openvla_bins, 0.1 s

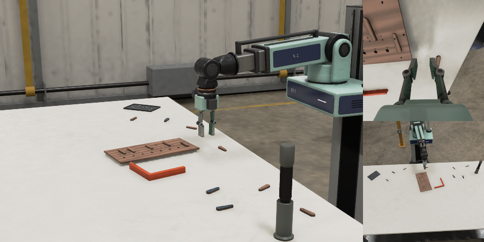R 89 38 1951, 0 97 26, 90 -12 42, 30. Base. Camera 601, -1 -97 -26

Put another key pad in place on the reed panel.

134 134 130 129 131 127 79 128 128 128
